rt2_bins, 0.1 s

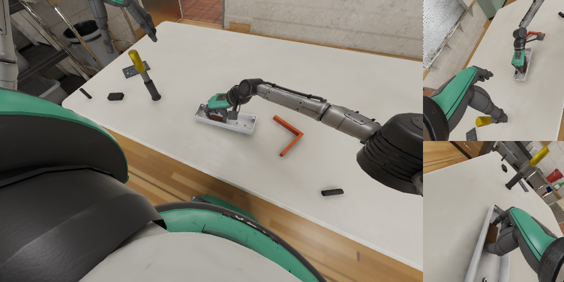R 462 204 20, 0 7 -100, -1 100 7, 31, tips 15 15 125, 15 79 125, 6 44 68, -10 41 61, -22 41 55. L 400 411 317, 0 0 -100, -77 64 0, 96, tips 15 12 123, 21 -106 124, 4 -106 125, -13 -107 122, -28 -104 102. Base. Head 26 54. Camera 123 32 505, 41 25 -87, 43 -90 -6

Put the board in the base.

0 128 128 128 128 128 128 164 128 124 128 128 132 128 128 128 128 128 128 128 128 128 128 128 128 128 128 128 128 0 128 128 128 128 128 128 128 128 128 128 128 128 128 128 128 128 128 128 128 128
